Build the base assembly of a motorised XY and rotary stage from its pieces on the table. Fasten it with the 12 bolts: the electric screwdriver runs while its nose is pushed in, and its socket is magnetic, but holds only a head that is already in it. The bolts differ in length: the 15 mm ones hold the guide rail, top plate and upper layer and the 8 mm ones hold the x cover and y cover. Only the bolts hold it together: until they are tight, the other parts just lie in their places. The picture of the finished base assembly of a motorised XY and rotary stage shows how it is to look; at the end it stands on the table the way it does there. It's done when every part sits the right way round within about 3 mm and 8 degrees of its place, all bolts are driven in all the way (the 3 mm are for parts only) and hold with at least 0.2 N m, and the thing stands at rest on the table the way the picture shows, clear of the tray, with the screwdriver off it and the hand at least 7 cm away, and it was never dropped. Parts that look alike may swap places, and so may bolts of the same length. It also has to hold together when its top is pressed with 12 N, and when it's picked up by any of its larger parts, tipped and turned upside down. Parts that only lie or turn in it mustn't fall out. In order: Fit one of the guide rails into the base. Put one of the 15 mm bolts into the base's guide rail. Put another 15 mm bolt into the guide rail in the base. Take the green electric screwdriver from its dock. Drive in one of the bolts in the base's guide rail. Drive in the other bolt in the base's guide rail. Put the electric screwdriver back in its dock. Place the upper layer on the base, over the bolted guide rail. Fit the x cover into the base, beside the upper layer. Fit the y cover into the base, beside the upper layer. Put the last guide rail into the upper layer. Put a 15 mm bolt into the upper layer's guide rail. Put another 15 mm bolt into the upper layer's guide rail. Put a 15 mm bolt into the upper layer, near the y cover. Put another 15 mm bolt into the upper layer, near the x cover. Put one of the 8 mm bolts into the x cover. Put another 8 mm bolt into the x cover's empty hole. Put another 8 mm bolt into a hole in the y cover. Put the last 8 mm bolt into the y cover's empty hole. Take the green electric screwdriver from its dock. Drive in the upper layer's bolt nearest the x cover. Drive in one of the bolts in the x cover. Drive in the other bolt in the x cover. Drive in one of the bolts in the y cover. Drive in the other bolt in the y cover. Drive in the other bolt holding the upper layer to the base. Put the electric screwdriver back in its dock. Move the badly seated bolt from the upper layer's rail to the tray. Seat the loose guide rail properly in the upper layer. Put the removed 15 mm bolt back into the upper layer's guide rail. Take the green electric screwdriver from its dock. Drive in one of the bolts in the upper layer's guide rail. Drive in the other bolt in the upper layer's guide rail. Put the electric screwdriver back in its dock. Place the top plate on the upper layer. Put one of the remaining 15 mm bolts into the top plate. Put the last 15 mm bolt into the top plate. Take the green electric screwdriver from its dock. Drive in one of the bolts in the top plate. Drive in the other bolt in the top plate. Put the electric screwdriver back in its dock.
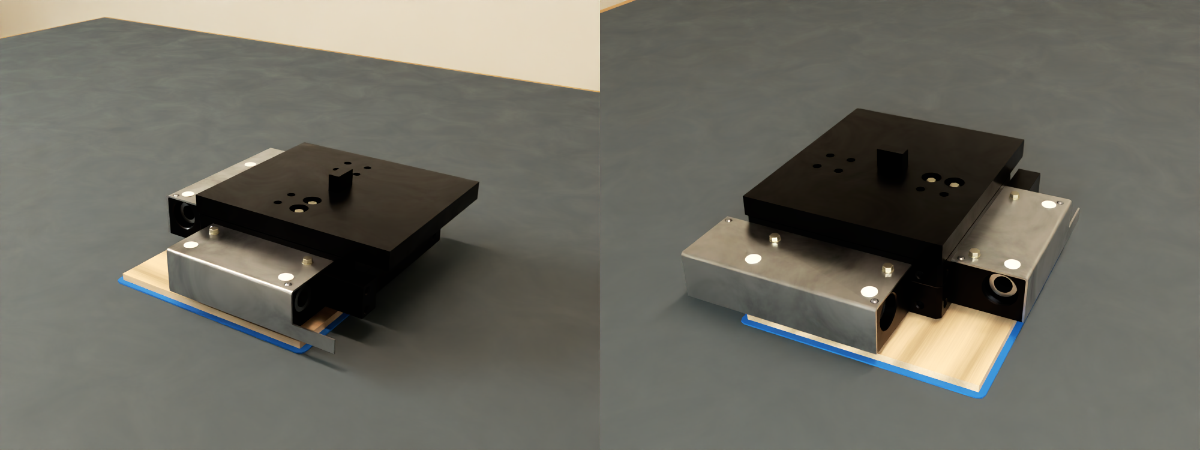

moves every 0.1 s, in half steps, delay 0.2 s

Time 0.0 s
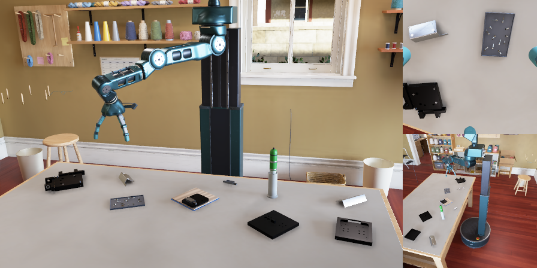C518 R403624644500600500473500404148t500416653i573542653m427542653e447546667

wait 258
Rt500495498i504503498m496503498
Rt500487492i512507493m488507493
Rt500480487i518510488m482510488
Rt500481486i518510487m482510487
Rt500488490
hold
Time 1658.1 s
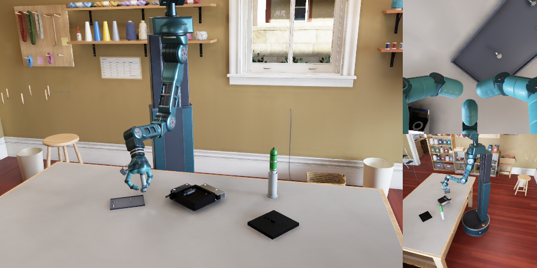C518 R428683622501600499462501592018t500482636i515509636m485509636e451625698

R485532501
R497518501
hold
hold
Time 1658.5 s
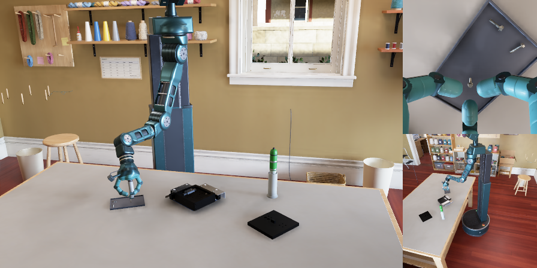C518 R418690623500600500466500594019t500482636i516509636m485509636e447623695

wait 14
Rt500501500
Rt500502499i498499499m502499499
R499502502t500502499i497499499m503498499
R499506502t500502499
R502510501m502499499
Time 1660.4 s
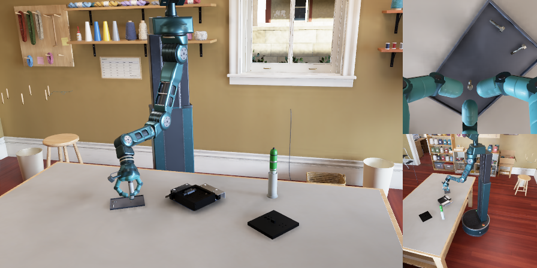C518 R418690622500600499466501594018t500482636i515509636m485509636e447623695

R502510501i499499499
R500508500t500501500
R500506500t500501500m501499500
hold
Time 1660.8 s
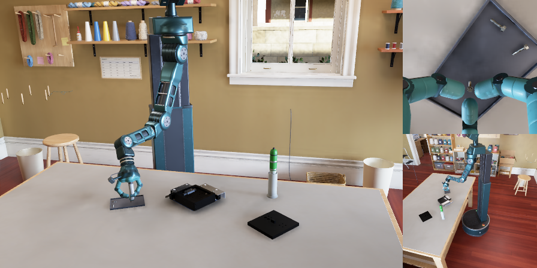C518 R418692623500600499466500594013t500484635i513508635m488507635e447623695

Rt500501500i499499500
R500500500
Rt500501500
Rm501499500
Rt500501500i499499500
R500502500t500502499i498499499m502499498
R500504500t500502499i497498499m503499498
R500506500t500499502i501501502m498501502
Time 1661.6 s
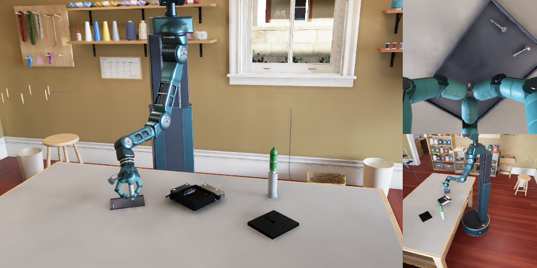C518 R418693623500600499466501594009t500486635i512507635m489506635e447623695

R501506498
R501506498t500499501
hold
hold
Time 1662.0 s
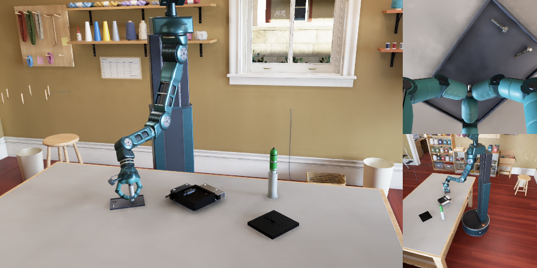C518 R418694623500600499466500594009t500487636i511506636m489506636e447623695

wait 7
R501500503
hold
hold
hold
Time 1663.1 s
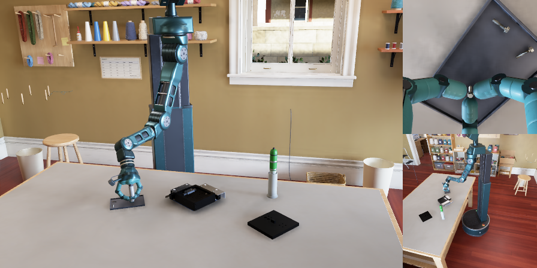C518 R418694623500600499466501594010t500487636i512507636m488507637e447623695

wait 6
Rt500503500i498499500m503498500
Rt500505500i496498500m505497500
hold
Rt500504500i496498500m505497499
Rt500500499i498499498m502499498
Rt500502498i496498496m504498496
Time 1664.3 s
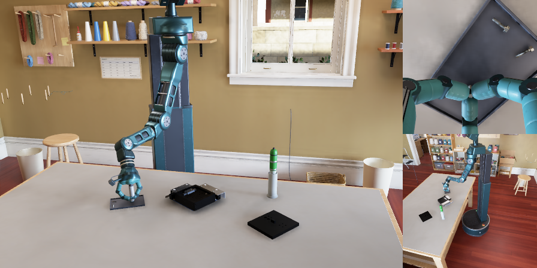C518 R418694623500600499466501594004t500490636i510506637m491505637e447623695

Rt500503497i495497495m505497495
Ri496498497
Rt500502499i498499499m503499499
R500498500t500502499i497498499m503498499
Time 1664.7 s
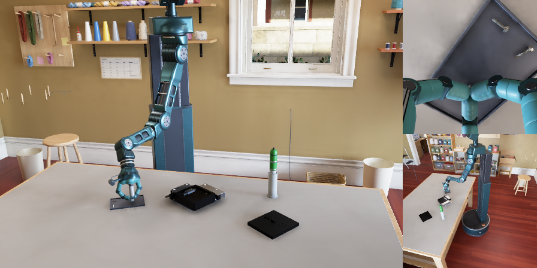C518 R418694623500600499466501594001t500491636i508505635m493504635e447623695

R500494500
R500492500t500502498m503498498
R502490501i499499499m501499499
R502488501i499499499
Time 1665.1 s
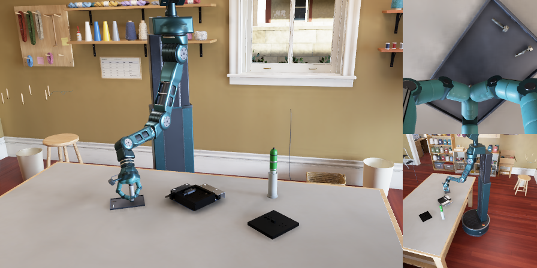C518 R418693623500600499466501594000t500491636i508504635m494504636e447623695

R500488500t500501499i498499499
hold
hold
R500500500
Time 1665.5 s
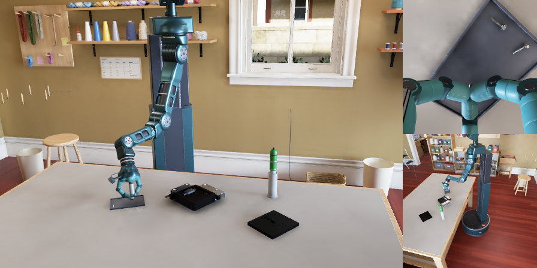C518 R418691623500600499466501594000t500491635i508504635m494504635e447623696

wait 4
R502492501
R504474501i499499499
R522460499500494500500i500499500
R554458497500482500500m500500499
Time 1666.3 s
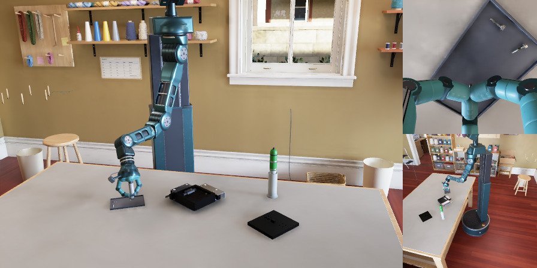C518 R418690623500600499466501594000t500491635i508504635m494504635e447624696

R583466496502474501500t500500499m499500500
R601476496503468499500i501500500
R605482495503466499500t500499500i501500500
R606484493501466498500t500501500m501499499
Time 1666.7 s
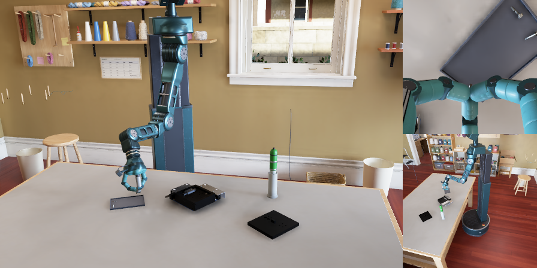C518 R428683622499600499457500590000t500491635i508504635m493504635e451625697

R605484495501468498500i499500500
R607484496501466498500
R606484498500466500500
R604484497500466500500
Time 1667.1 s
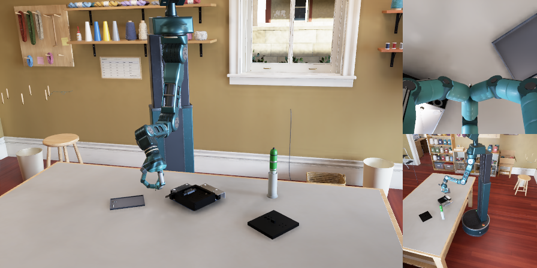C518 R450679621500600500437500577001t500491635i508505635m493504636e458626698

R594490498501470498500m501499500
R575502498501476498500
R549516498501484498500
R524528498
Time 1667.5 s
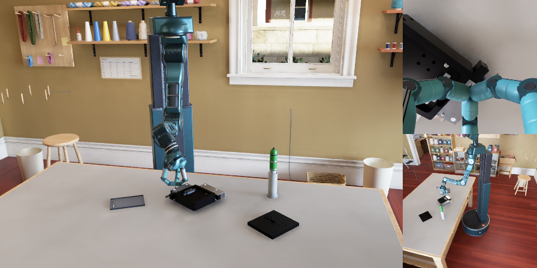C518 R471676621499600500420499560001t500491635i508505635m493504636e464626697

R509526499t500501500
R502516501
hold
hold
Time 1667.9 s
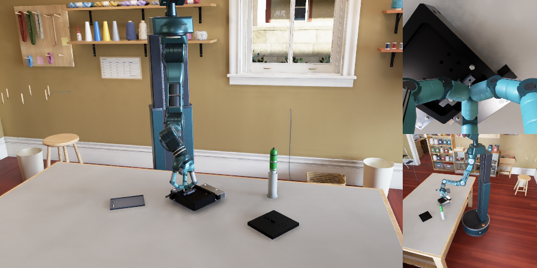C518 R478681620500600501416499555001t500491636i508505636m493504636e465626696

hold
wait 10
R500504500
R502508501
R502508501
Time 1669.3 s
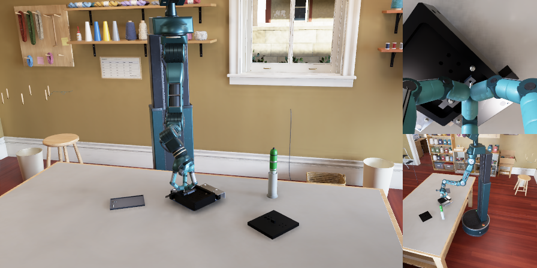C518 R478681620500600500416500555001t500491636i508505636m493504636e465626696

hold
hold
hold
hold
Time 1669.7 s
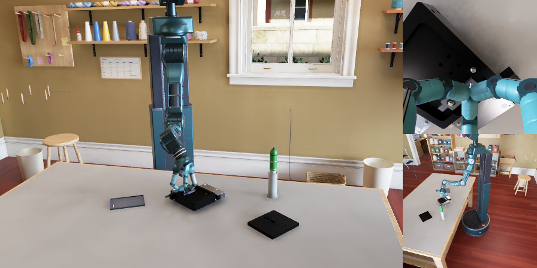C518 R478683621500600500416500555001t500491636i508505636m493504636e465626696

R499500502
hold
R501500503
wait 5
R500502500
R500504500
R500504500
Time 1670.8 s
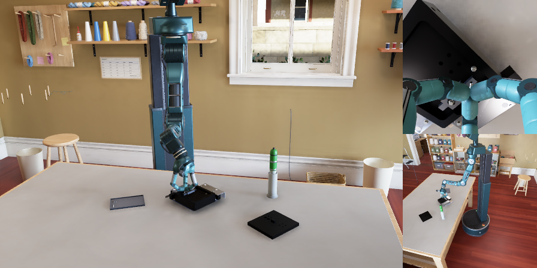C518 R478683621500600500416500555001t500491636i508505636m493504636e465626696

hold
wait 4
R500502500
R500504500
hold
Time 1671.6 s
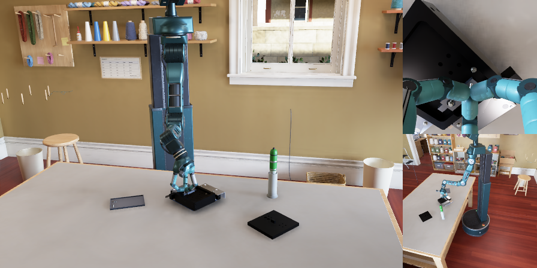C518 R478683621500600500416500555001t500491636i508505636m493504636e465626696

hold
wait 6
R500496500
R500494500
R500494500
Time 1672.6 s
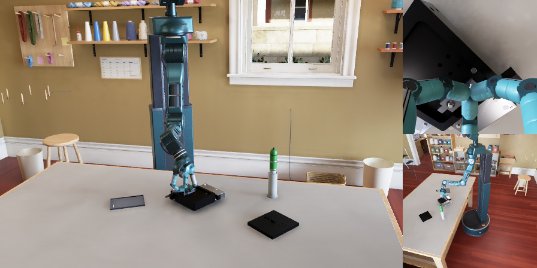C518 R478684621500600500416500555001t500491636i508505636m493504636e465626696

Rt500501499
R498498499
hold
hold
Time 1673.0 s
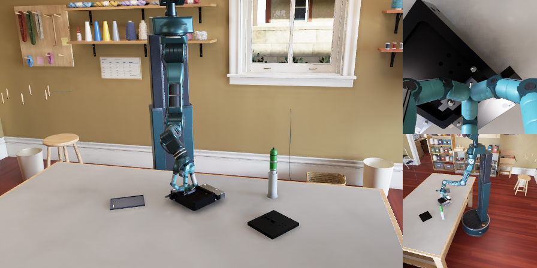C518 R478683621500600500416500555001t500491636i508505636m493504636e465626696

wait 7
R501500498
hold
hold
hold
hold
